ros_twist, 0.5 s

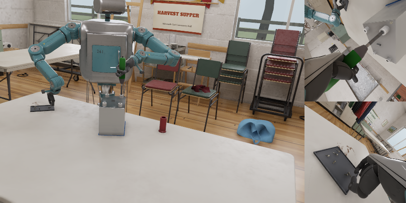R 316 -346 785, -6 -3 -100, -88 -46 7, 3, tips 17 34 106, 18 61 108, 7 43 74. L 575 126 1085, 98 1 -19, 2 99 17, 0, tips 19 -62 117, 22 -68 124, 5 -38 120. Base. Camera 2086 132 1459, -94 10 -33, 9 99 7

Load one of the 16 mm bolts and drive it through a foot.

right_twist: {linear: {x: 0.000, y: 0.000, z: 0.000}, angular: {x: 0.00, y: 0.00, z: 0.00}}
right_gripper: {position: 0.003}
right_thumb: {thumb_x: 0.000, thumb_y: 0.000, thumb_z: 0.000}
right_index: {index_x: 0.000, index_y: 0.000, index_z: 0.000}
right_middle: {middle_x: 0.000, middle_y: 0.000, middle_z: 0.000}
left_twist: {linear: {x: -0.001, y: 0.000, z: -0.010}, angular: {x: 0.00, y: 0.00, z: 0.00}}
left_gripper: {position: 0.000}
left_thumb: {thumb_x: 0.000, thumb_y: 0.000, thumb_z: 0.000}
left_index: {index_x: 0.000, index_y: 0.000, index_z: 0.000}
left_middle: {middle_x: 0.000, middle_y: 0.000, middle_z: 0.000}
cmd_vel: {linear: {x: 0.000, y: 0.000}, angular: {z: 0.000}}
